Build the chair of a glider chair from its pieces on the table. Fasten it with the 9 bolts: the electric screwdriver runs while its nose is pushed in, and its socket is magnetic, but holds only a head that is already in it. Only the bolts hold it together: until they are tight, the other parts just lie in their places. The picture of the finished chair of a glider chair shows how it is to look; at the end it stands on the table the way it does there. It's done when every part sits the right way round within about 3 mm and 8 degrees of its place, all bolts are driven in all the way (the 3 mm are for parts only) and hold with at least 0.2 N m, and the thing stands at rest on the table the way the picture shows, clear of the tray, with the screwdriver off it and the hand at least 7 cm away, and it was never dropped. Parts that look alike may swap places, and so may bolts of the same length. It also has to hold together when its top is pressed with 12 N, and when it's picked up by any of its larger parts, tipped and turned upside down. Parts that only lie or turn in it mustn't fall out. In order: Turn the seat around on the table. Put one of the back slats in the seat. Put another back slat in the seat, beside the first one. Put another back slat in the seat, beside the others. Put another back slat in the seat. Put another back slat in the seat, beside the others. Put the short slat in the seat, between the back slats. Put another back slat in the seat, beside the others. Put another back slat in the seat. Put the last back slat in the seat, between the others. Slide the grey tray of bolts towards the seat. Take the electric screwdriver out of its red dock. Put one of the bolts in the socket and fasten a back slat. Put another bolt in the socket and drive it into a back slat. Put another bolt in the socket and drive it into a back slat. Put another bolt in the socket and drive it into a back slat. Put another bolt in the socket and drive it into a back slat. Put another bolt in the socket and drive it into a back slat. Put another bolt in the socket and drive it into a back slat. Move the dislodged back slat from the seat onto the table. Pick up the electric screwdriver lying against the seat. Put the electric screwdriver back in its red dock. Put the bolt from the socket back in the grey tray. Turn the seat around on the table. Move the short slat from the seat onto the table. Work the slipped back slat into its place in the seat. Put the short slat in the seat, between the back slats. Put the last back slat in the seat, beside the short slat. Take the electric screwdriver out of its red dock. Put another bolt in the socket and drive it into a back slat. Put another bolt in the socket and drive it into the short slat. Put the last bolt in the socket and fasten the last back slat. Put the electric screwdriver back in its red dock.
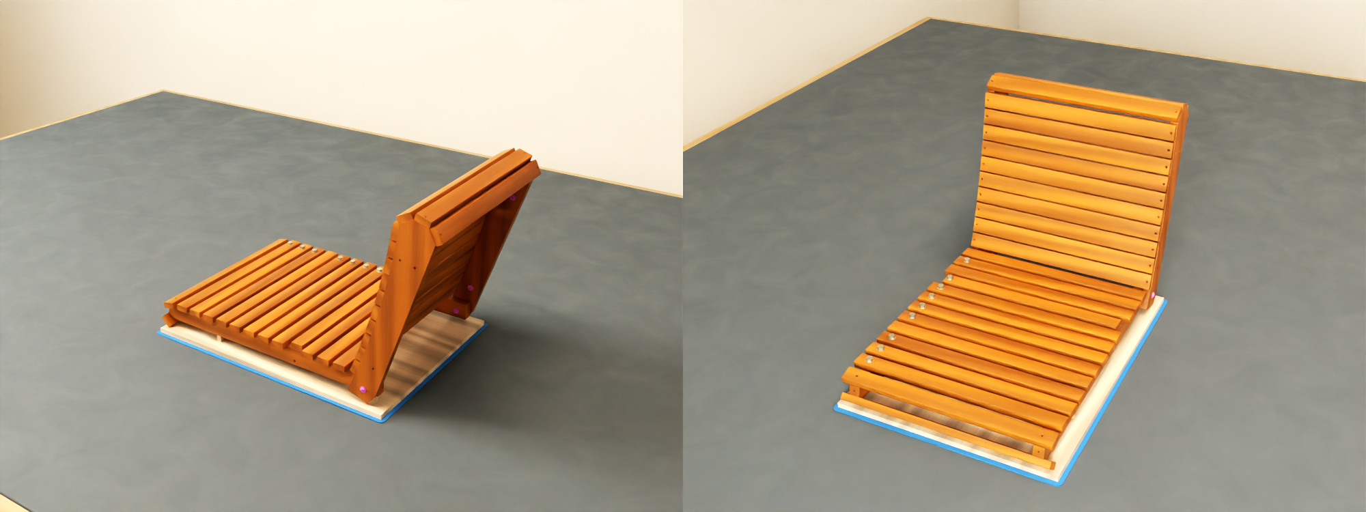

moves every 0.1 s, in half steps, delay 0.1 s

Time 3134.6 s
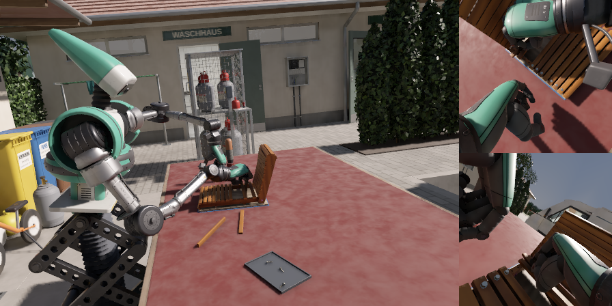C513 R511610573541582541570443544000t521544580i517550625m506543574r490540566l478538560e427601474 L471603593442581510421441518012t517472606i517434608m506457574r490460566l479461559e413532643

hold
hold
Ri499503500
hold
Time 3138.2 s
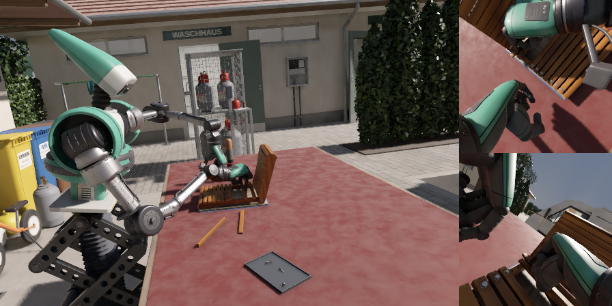C513 R511610573541582541570443544000t521544580i517550625m506543574r490540566l478538560e427601474 L471603593442581510421441518012t517472606i517434608m506457574r490460566l479461559e413532643

hold
hold
hold
hold
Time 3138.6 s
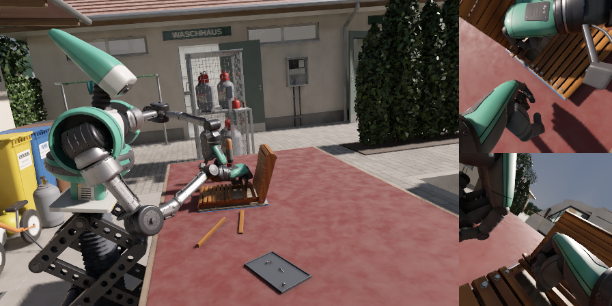C513 R511610573541582541570443544000t521544580i517550625m506543574r490540566l478538560e427601474 L471603593442581510421441518012t517472606i517434608m506457574r490460566l479461559e413532643

hold
hold
hold
hold
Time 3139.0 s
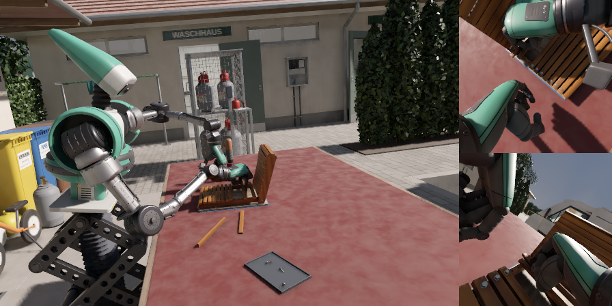C513 R511610573541582541570443544000t521544580i517550625m506543574r490540566l478538560e427601474 L471603593442581510421441518012t517472606i517434608m506457574r490460566l479461559e413532643

hold
hold
hold
Ri500502500
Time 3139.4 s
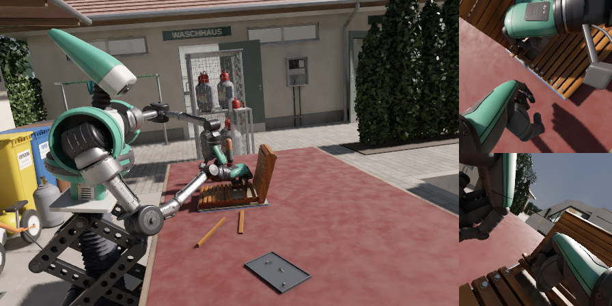C513 R511610573541582541570443544000t521544580i517550625m506543574r490540566l478538560e427601474 L471603593442581510421441518012t517472606i517434608m506457574r490460566l479461559e413532643

hold
R499504502
R499498502
R499494502
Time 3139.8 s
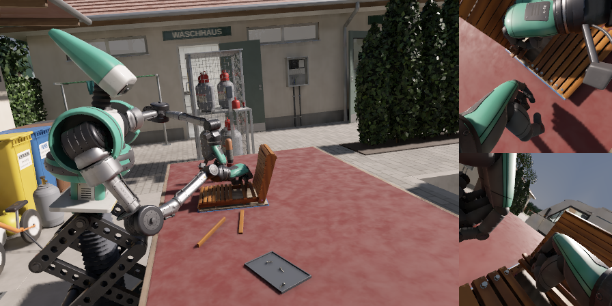C513 R511610573541582541570444544000t521544580i517550625m506543574r490540566l478538560e427601474 L471603593442581510421441518012t517472606i517434608m506457574r490460566l479461559e413532643

R499488502i499503500
R499486490499498502500e515494484
R498486470497498505500i499502501e529488459
R499492454495498508500i500501500
